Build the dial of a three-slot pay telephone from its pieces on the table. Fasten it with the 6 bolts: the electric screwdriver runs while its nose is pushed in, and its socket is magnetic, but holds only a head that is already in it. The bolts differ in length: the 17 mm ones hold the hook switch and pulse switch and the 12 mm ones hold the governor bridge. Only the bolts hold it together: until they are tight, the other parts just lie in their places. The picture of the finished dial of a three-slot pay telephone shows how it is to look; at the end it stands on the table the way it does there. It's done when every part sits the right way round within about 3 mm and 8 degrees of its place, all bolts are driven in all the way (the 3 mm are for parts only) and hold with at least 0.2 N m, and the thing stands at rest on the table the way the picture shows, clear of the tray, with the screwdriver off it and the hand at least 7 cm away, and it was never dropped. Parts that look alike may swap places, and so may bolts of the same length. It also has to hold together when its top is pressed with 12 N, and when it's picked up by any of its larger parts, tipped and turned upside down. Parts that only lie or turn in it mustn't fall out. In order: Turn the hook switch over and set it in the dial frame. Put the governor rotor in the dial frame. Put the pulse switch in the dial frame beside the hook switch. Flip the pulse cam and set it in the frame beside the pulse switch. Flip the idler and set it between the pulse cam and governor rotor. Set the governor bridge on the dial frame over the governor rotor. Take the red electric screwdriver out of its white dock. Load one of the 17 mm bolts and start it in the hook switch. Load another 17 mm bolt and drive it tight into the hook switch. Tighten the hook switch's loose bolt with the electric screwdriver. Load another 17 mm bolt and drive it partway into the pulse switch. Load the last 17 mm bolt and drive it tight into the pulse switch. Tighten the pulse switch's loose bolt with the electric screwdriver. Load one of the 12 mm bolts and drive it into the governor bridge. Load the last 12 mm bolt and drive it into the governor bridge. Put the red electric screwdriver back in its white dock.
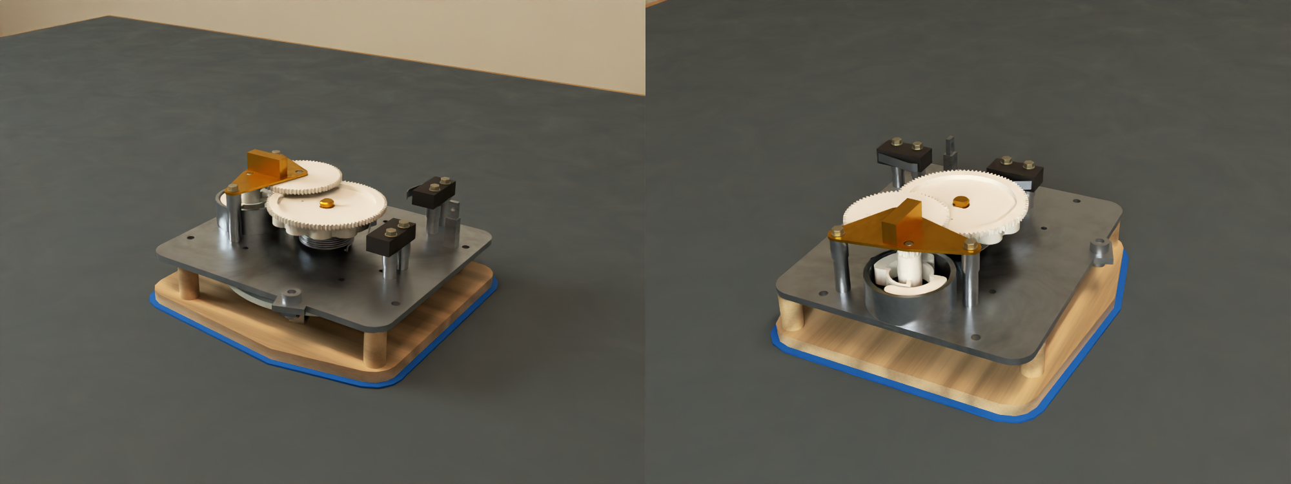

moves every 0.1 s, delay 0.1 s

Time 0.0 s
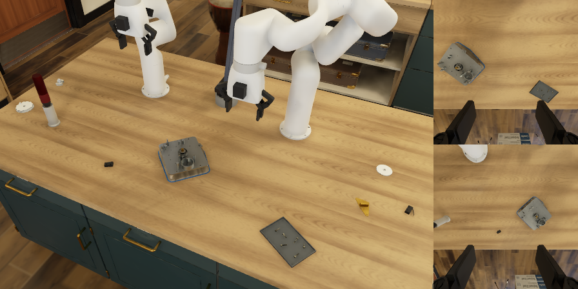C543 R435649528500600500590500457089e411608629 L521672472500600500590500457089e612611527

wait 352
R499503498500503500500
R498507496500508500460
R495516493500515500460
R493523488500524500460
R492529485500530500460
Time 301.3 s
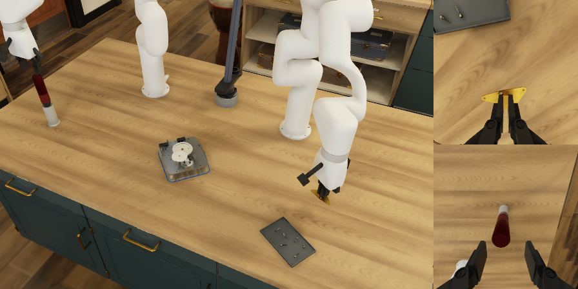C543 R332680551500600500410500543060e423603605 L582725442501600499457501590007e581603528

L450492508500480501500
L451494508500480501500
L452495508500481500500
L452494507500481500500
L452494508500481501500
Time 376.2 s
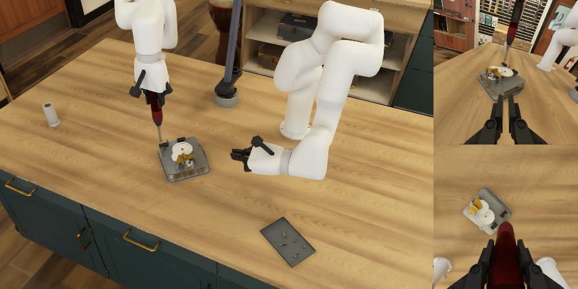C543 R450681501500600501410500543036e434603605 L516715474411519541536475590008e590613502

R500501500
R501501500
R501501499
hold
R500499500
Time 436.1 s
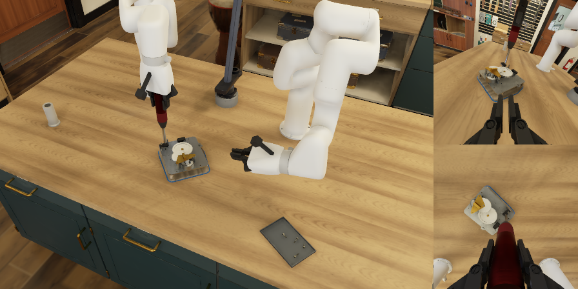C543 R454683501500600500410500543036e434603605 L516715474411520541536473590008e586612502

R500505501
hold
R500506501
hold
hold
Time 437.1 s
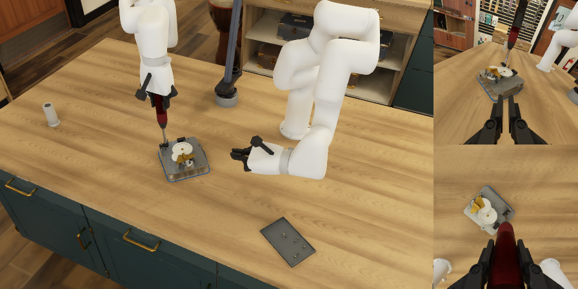C543 R454684501500600500410500543036e434603605 L516715474411520541536473590008e586612502

hold
hold
hold
hold
hold
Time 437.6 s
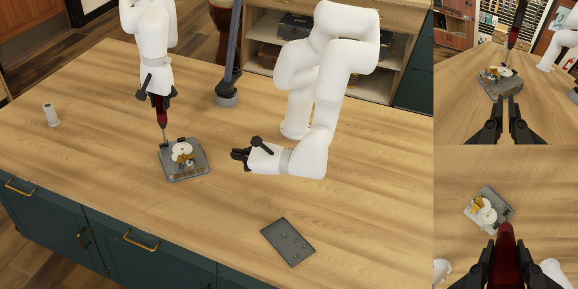C543 R454684501500600500410500543036e434603605 L516715474411520541536473590008e586612502

hold
hold
R500506501
hold
hold
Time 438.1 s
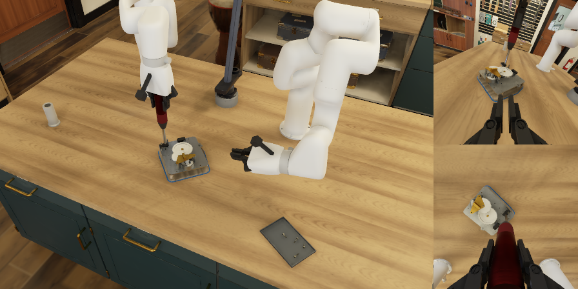C543 R454684501500600500410500543036e434603605 L516715474411520541536473590008e586612502

hold
hold
hold
hold
hold
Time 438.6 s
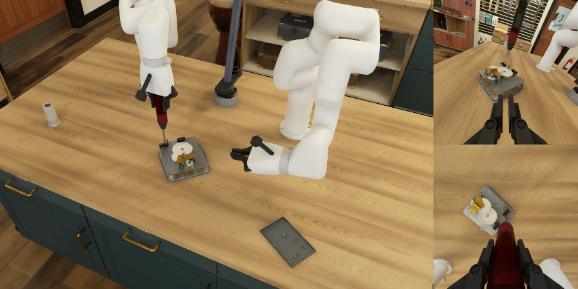C543 R454684501500600500410500543036e434603605 L516715474411520541536473590008e586612502

hold
R500505501
hold
hold
R500505501
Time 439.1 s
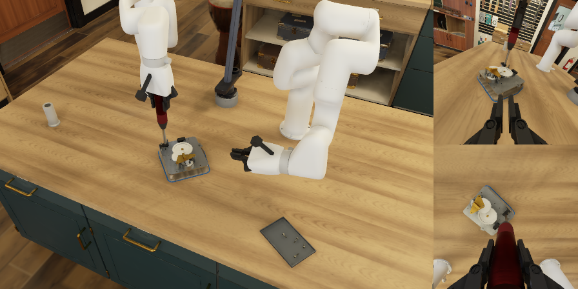C543 R454685501500600500410500543036e434603605 L516715474411520541536473590008e586612502

R500506501
hold
hold
hold
hold
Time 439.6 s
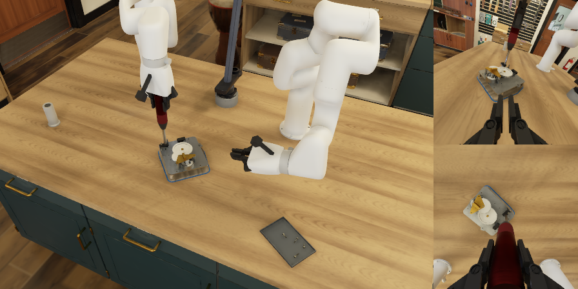C543 R454685501500600500410500543036e434603604 L516715474411520541536473590008e586612502

hold
hold
hold
hold
hold
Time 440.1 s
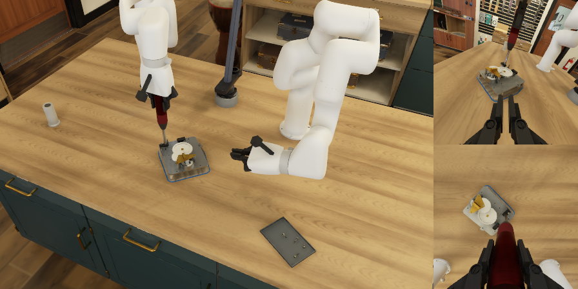C543 R454685501499600500410500543036e434603605 L516715474411520541536473590008e586612502

hold
hold
hold
hold
hold
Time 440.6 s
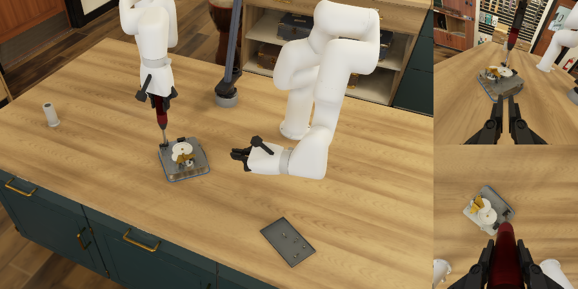C543 R454685501500600500410500543036e434603605 L516715474411520541536473590008e586612502

R500504501
R500502501
R500499501
R500496501
R499493501
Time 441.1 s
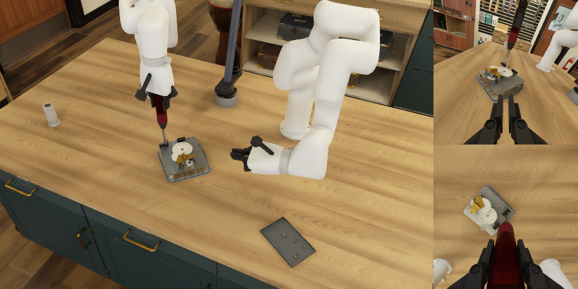C543 R454684502500600500410500543036e434603605 L516715474411520541536473590008e586612502

R499490500
R497487499
R495489497
R493495497
R493498497
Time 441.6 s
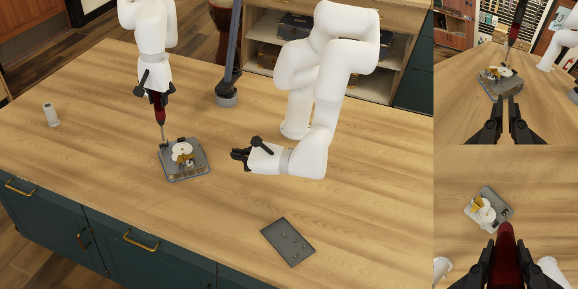C543 R452681501500600500410499543036e434603605 L516715474411520541536473590008e586612502

R495500498
R498501499
hold
R500499500
hold
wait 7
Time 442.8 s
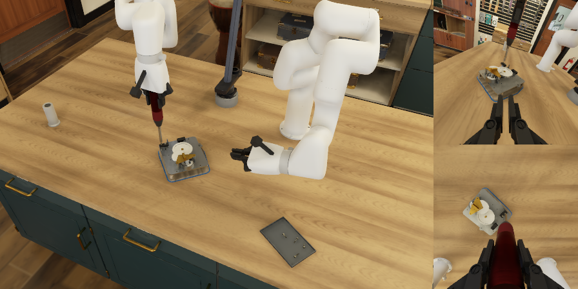C543 R451681501500600500410500543036e434603605 L516715474411520541536473590008e586612502

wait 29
R500500499
R500501498
R500502498
R500501499
R500501500
R500501500
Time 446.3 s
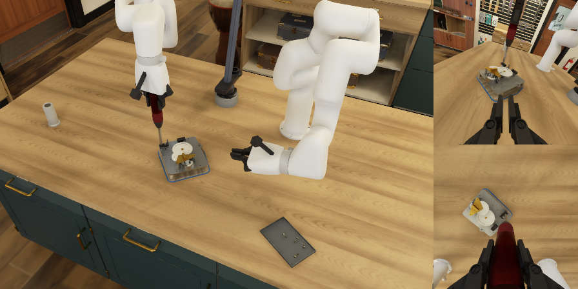C543 R451682500500600500410500543036e434603604 L516715474411520541536473590008e586612502

R500501499
R500499500
hold
hold
hold
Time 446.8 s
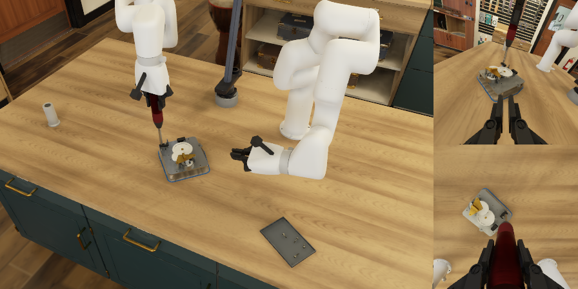C543 R451682500500600500410499543036e434603604 L516715474411520541536473590008e586612502

hold
hold
hold
hold
hold
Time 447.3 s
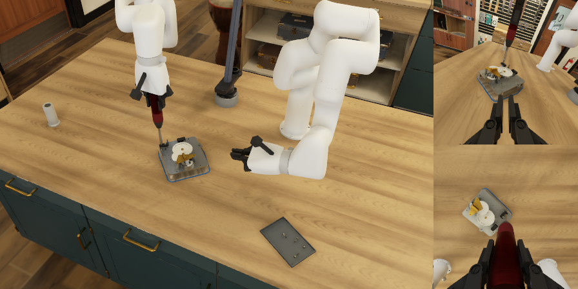C543 R451682500500600500410499543036e434603604 L516715474411520541536473590008e586612502

hold
hold
R500502500
R500504500
R500505500
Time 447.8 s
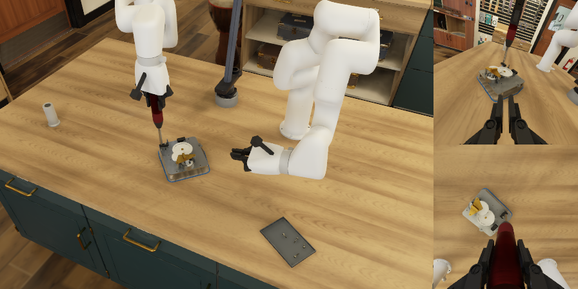C543 R451683500500600501410499543036e434603604 L516715474411520541536473590008e586612502

R500505500
R500505500
R500505500
R500505500
R500504500
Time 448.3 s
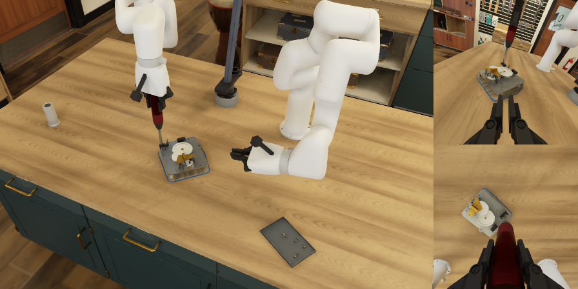C543 R451684500499600501410499543036e434603603 L516715474411520541536473590008e586612502

R500505500
hold
R500505501
R500505501
R500506501
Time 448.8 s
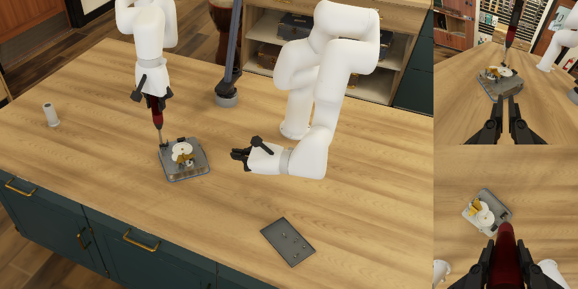C543 R451684500499600500410499543036e434603603 L516715474411520541536473590008e586612502

hold
R500506501
hold
hold
R500506501
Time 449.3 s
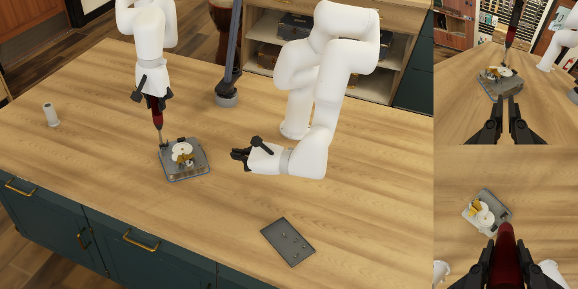C543 R451684500499600500410499543036e434603603 L516715474411520541536473590008e586612502

hold
R500506501
hold
hold
R500507501
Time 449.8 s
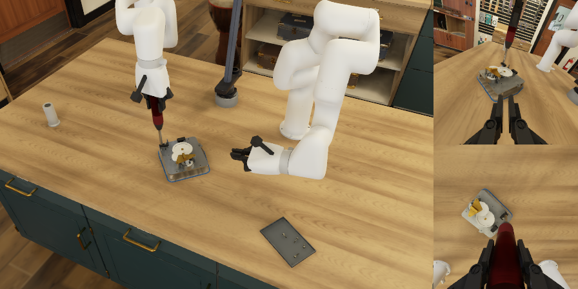C543 R451684500499600500410499543036e434603603 L516715474411520541536473590008e586612502

R500506501
hold
R500506502
hold
R500507502
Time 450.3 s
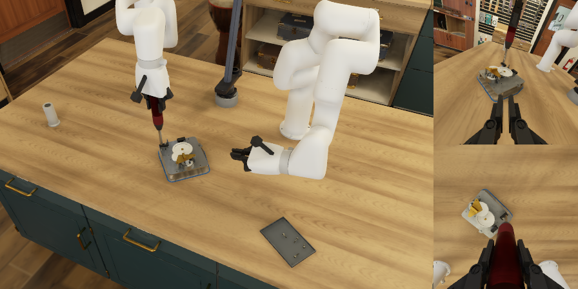C543 R451685500499600500410499543036e434603603 L516715474411520541536473590008e586612502

hold
hold
hold
R500507502
hold
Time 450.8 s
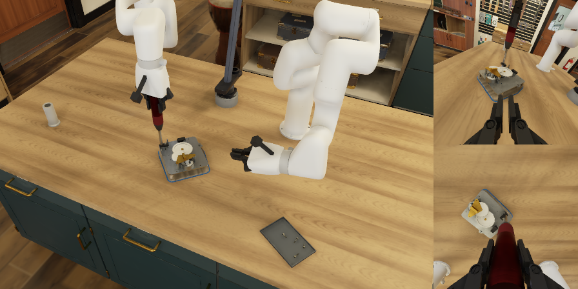C543 R450685500499600500410500543036e434603603 L516715474411520541536473590008e586612502

hold
hold
hold
R500507501
hold
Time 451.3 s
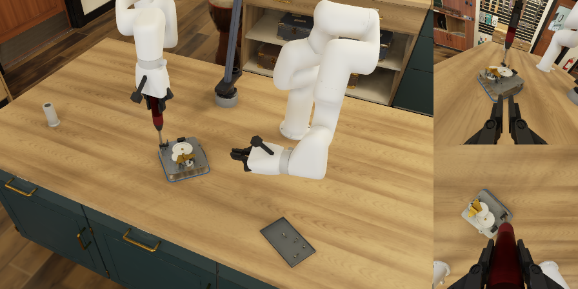C543 R451685500499600500410499543036e434603603 L516715474411520541536473590008e586612502

hold
R500507502
hold
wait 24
R500506502 L504499498
R500504502 L510497495
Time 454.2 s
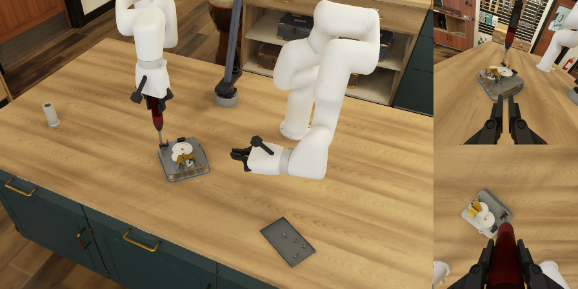C543 R451685499499600500410499543036e434603603 L516715474411520541536473590008e586612502

R500501502 L516496490503498497500
R500497502 L519497487508497493500
R500491502 L517499483514494488500
R501484501 L510501483519492483500
R505478496501500499500 L505502482521490481500
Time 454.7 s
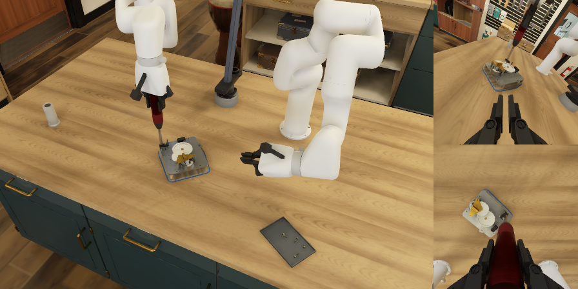C543 R450682500500600500410500543036e434603605 L525714467411526538524455586008e587611504

R510477489501500497500 L504502481522488480500
R518481482502499495500 L504503482523486480500
R527486475503499493500 L504504482523485480500
R534491472503499491500 L504504483522484480500
R538492470503500490500 L504504482521483481500
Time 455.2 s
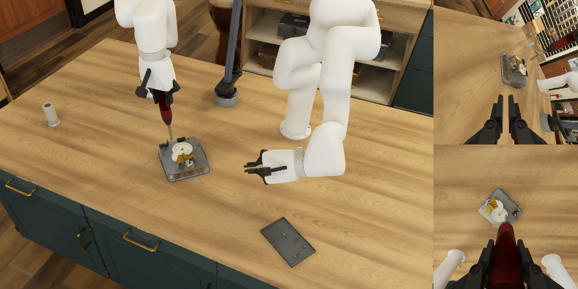C543 R460673491508600504410506542036e434604596 L527715457416544532482421559008e584609508

R540491471503500490500 L505504482521482482500
R544493473503499490500e501516460 L507504482521481482500
R542493475502499491500 L508502482520480483500
R540492476502499491500 L509504483520479484500
R535495480502499492500 L508504483519478484500
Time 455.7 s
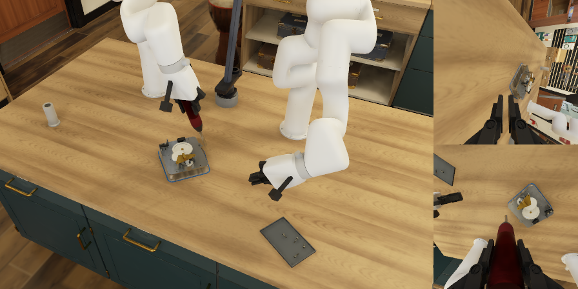C543 R483670476526596510411519542036e435612574 L531717447423560523441420511008e582608511

R528500486502500494500 L508503483518477484500
R516502491501500496500 L508502483517477485500
R508502496 L509503483517475486500
R502502499 L509503483516474486500
L510502482515474487500
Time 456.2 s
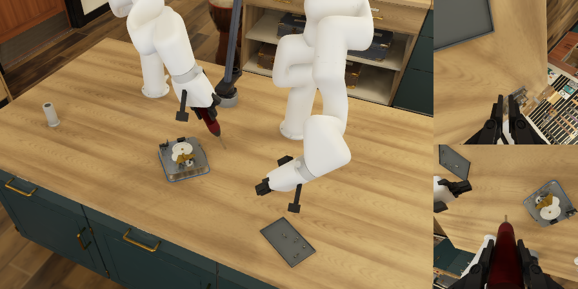C543 R493671471533594512413525542036e438619563 L535719438434574514429445456008e580607512

L510501482514473488500
L511503483514472488500
L511503483513472489500
L512504483512471489500
R500498500500500499500 L512503483511470490500
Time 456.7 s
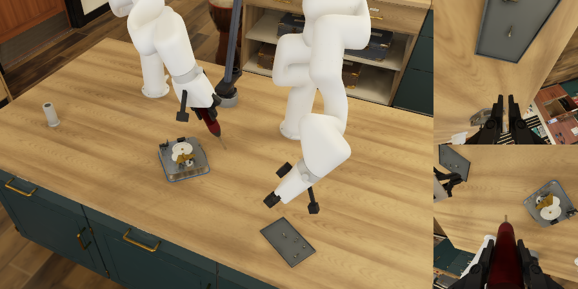C543 R493671471533594512413525542036e438619564 L541721428447585504455476414008e579607512

L511503483510469491500
L513504483509469491500
L513504484508469492500
L514502483507468493500
L515503483506468493500
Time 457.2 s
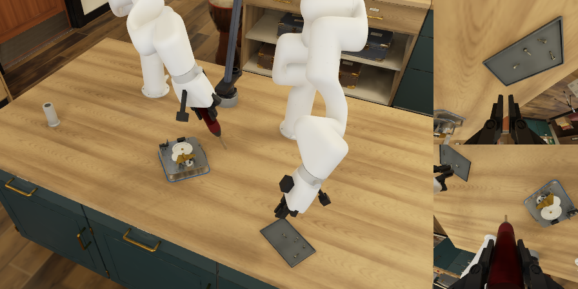C543 R493671471533593512413526542036e438619564 L548722418463593493510497401008e577608510

L516503483505468494500
L515503484504468495500
L515504486503470495500
L512506487502472496500
L510511490501479497500
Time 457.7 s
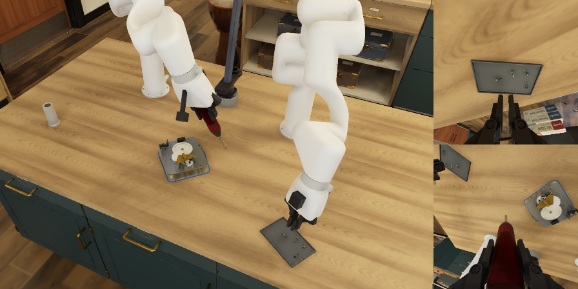C543 R493671471533593512413526542036e438619564 L556724410479597484564501423008e574610507

L506517495500488499500
L502518498500494499500
L501514500
L500507499
hold
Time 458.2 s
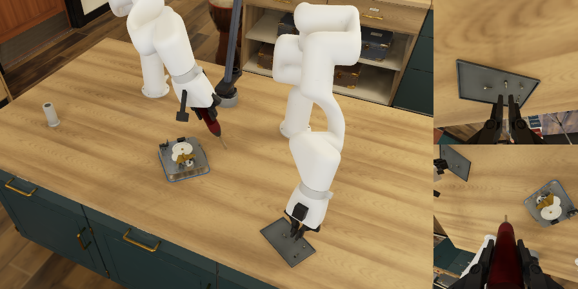C543 R493671471533593512413526542036e438619564 L559732407484597482576500435008e572613502

hold
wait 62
L500501500
L500503500
L499504500500499500500
L500505499
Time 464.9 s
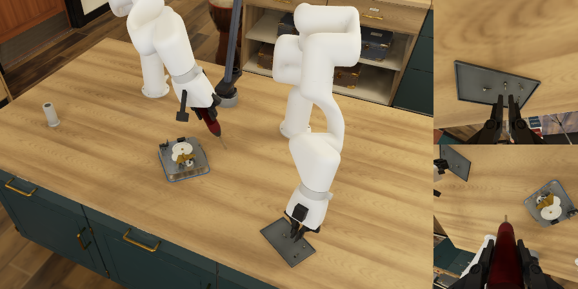C543 R493671471533593512413526542036e438619564 L559733407484597482576500435008e572613501

L500505500500499501500
L500505500
L499504500500499500500
L500505500
L501505500
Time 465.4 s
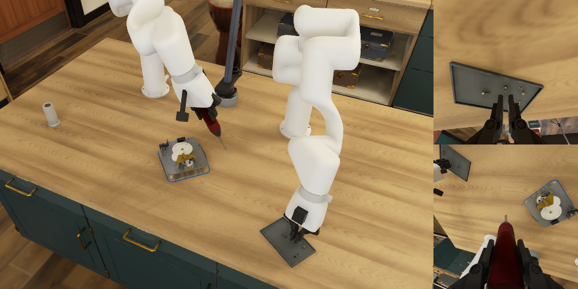C543 R493671471533593512413526542036e438619564 L558735407484597481578501437008e571614500

L501505500
L499504500
L500503500
L499502499
L499502499e504501498
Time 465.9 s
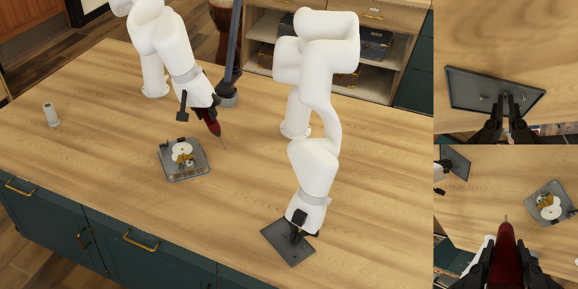C543 R493671471533593512413526542036e438619564 L559738407484597481578501437008e571615498

L500503500
L501503501
L499503501
L500503500
L500500500
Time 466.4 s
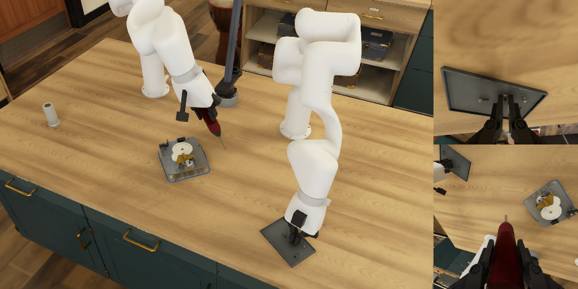C543 R493671471533593512413526542036e438619564 L559739407484597481578500437008e572615497

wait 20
L500500500500500500495
hold
hold
L500500500500500500490
hold
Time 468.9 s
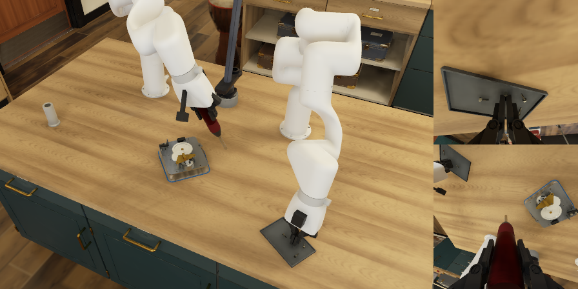C543 R493671471533593512413526542036e438619564 L559739407484597481578500437002e572615497

hold
hold
L500497500
L500492500
L499485499
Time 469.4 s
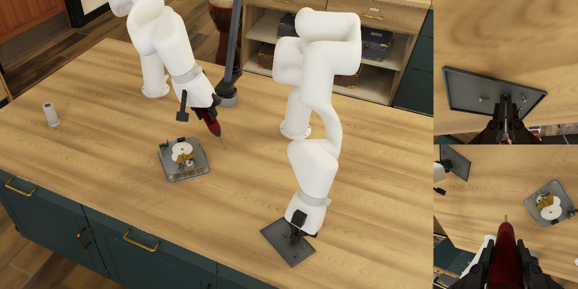C543 R493671471533593512413526542036e438619564 L559738407484597481578500437002e572615498

L499481500500502500500
L499481500500507500500
L499484501500513500500
L498490502499521500500
L497495502499528501500
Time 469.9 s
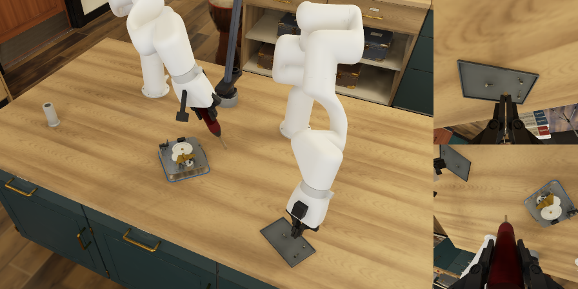C543 R493671471533593512413526542036e438619564 L558729407482597483568500426002e574612503

L498499503499531501500
L498499502497532502500
L497500503497533502500
L497499503496533503500
L494497506496532504500
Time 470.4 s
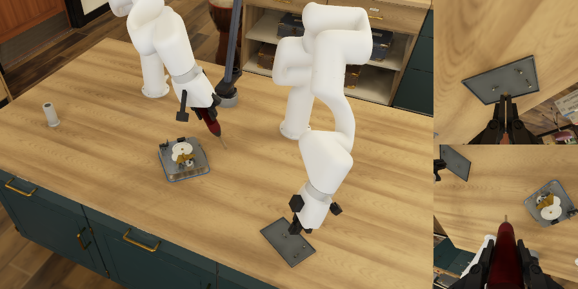C543 R493671471533593512413526542036e438619564 L556728409472596492514496401002e578613501

L492498511495531504500
L486495517494531505500
L481493524494532505500
L479492526493531506500
L478492529493531506500
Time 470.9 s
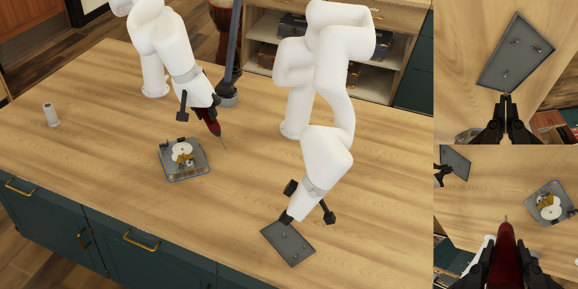C543 R493671471533593512413526542036e438619564 L549726418462593502456484412002e580611503

L478491530492531507500
L477491529492531508500
L479492529492530508500
L480491529491529509500
L481491530490529510500
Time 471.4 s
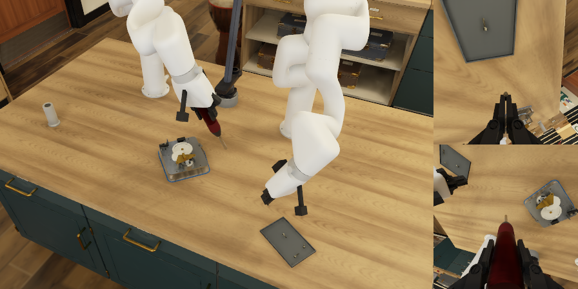C543 R493671471533593512413526542036e438619564 L537721434454588512419464454002e580607512

L484492531489530510500
L487491531489529510500
L487490533489529511500
L489490532488528512500
L489490532487528513500
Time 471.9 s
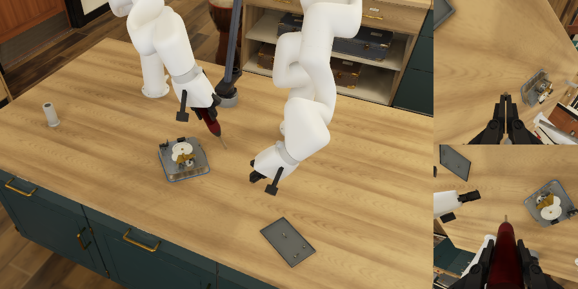C543 R493671471533593512413526542036e438619564 L529716451447582521418444511002e578604522

L489491531487527514500
L489492529487527514500
L492494523486526514500
L496496515486525515500
L499498509486525515500
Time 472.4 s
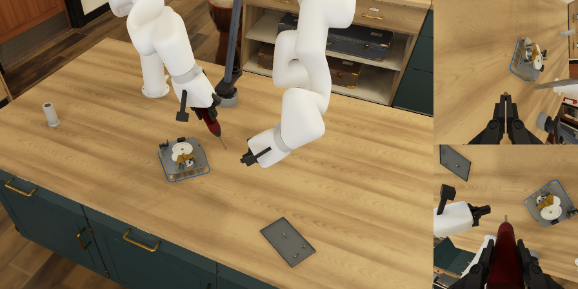C543 R493671471533593512413526542036e438619564 L524712466440574530453437562002e576603532

L499498504485524516500
L499498502485523516500
L500499503485523516500
L500499503484523517500
L499500502484521517500
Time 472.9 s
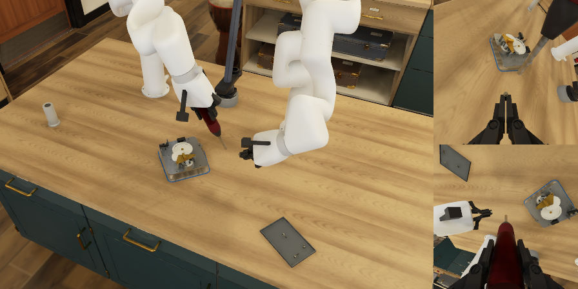C543 R493671471533593512413526542036e438619564 L524711469434564539506453588002e577603527

L496502503486517515500
L494505506490512511500
L490508509494507507500
L487511510498503503500
L485512510
